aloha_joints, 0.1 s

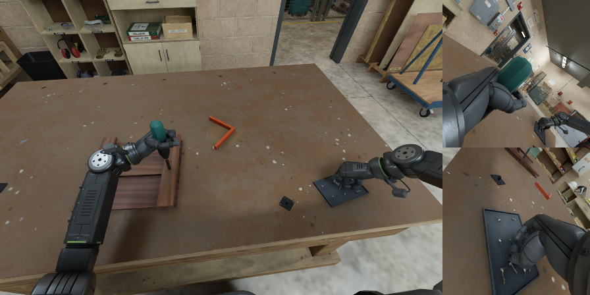R joints 54 81 -87 81 135 -45 -88, 418 -448 5, 0 0 -100, 52 85 0, 4, tips 14 27 90, 15 51 92, 5 37 62, -8 34 55, -18 32 50. L joints 19 15 -8 87 106 -61 8, 527 64 186, -27 -96 3, -96 26 -11, 0, tips 14 -25 105, 17 -31 98, 5 -36 69, -8 -32 67, -20 -31 65. Torso joints 687. Base. Camera 128 -12 595, 65 -8 -75, -12 -99 0
[0.329, 0.265, -0.140, 1.516, 1.854, -1.068, 0.147, 0.00, 0.014, -0.025, 0.105, 0.017, -0.031, 0.098, 0.005, -0.036, 0.069, -0.008, -0.032, 0.067, -0.020, -0.031, 0.065, 0.941, 1.411, -1.522, 1.419, 2.362, -0.786, -1.538, 0.05, 0.014, 0.027, 0.090, 0.015, 0.051, 0.092, 0.005, 0.037, 0.062, -0.008, 0.034, 0.055, -0.018, 0.032, 0.050, 0.687, 0.000, 0.000, 0.000]

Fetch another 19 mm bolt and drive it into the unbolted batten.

[0.324, 0.259, -0.136, 1.503, 1.862, -1.069, 0.145, 0.00, 0.017, -0.046, 0.099, 0.019, -0.016, 0.088, 0.005, -0.037, 0.062, -0.009, -0.034, 0.055, -0.018, -0.033, 0.050, 0.931, 1.400, -1.523, 1.408, 2.368, -0.778, -1.548, 0.05, 0.015, 0.028, 0.091, 0.015, 0.050, 0.091, 0.005, 0.037, 0.062, -0.009, 0.034, 0.055, -0.018, 0.032, 0.050, 0.687, 0.000, 0.000, 0.000]
